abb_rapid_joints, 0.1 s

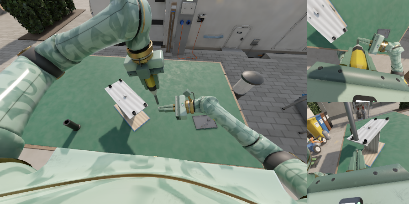R joints 25 35 -46 107 114 -56 -50, 368 -9 224, 0 94 -33, 100 0 0, 2. L joints 83 25 -66 116 132 -123 132, 373 37 389, 1 -21 -98, 1 -98 21, 33. Torso joints 413. Base. Head 5 57. Camera 112 7 677, 54 5 -84, 9 -100 0
T_ROB_R: MoveAbsJ [24.9,35.5,-46.4,106.9,113.6,-56.5,-49.9], vmax, fine, tool0;
T_ROB_R: g_MoveTo 1.8;
T_ROB_L: MoveAbsJ [82.9,24.8,-66.3,115.9,131.6,-123.4,132.4], vmax, fine, tool0;
T_ROB_L: g_MoveTo 32.7;
Set_torso [412.9];
Set_base [0.0,0.0,0.0];
Set_head [5.4,56.8];

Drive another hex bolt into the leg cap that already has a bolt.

T_ROB_R: g_MoveTo 0.0;
T_ROB_L: MoveAbsJ [81.2,24.4,-67.0,116.9,129.2,-122.5,132.5], vmax, fine, tool0;
T_ROB_L: g_MoveTo 0.0;
Set_base [0.0,-0.1,0.0];
